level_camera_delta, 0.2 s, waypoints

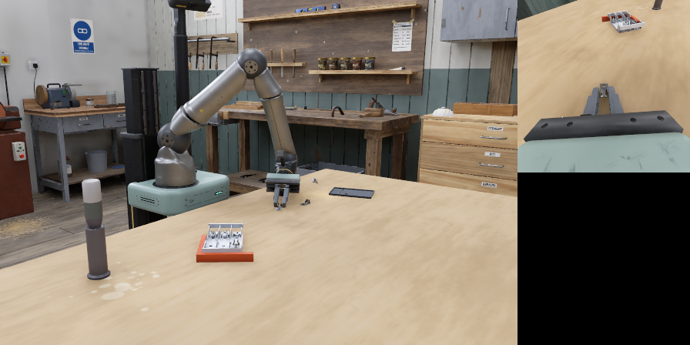R 67 415 1423, -15 47 -87, -99 0 17, 16. Base. Camera 430, 0 22 98, 100 0 0

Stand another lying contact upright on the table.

R500500500500500500498 B500500500
